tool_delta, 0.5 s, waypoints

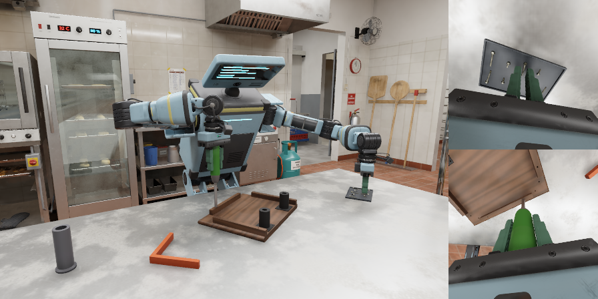R -35 237 943, 0 100 -1, -70 -1 -72, 34. L 587 396 1134, 0 100 0, -40 0 -92, 10. Base. Camera 421, 0 19 98, 100 1 0

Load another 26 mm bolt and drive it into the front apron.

R500500503501498500490 L502501504500500502501 B500500500
